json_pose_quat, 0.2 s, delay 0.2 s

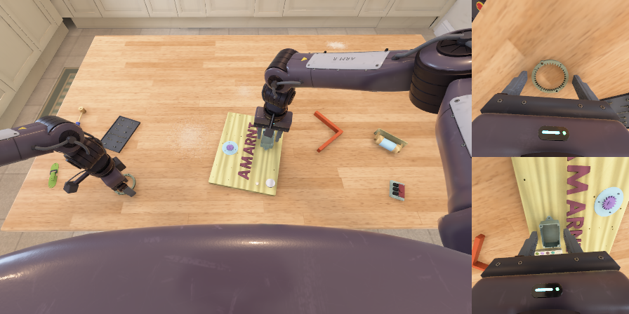R 529 -114 63, 0 0 -100, 20 98 0, 53. L 375 381 12, -1 1 -100, 69 73 0, 93. Base. Head 0 62. Camera 120 2 686, 47 0 -88, 0 -100 0
{"right": {"position": [0.529, -0.114, 0.063], "rotation": [0.001, -0.101, -0.995, -0.001], "gripper": 0.053}, "left": {"position": [0.375, 0.381, 0.012], "rotation": [0.004, -0.370, -0.929, -0.002], "gripper": 0.093}, "base": [0.000, 0.000, 0.000], "head": [-0.001, 1.082]}

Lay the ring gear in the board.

{"left": {"rotation": [0.003, -0.370, -0.929, -0.001], "gripper": 0.037}, "head": [0.000, 1.080]}
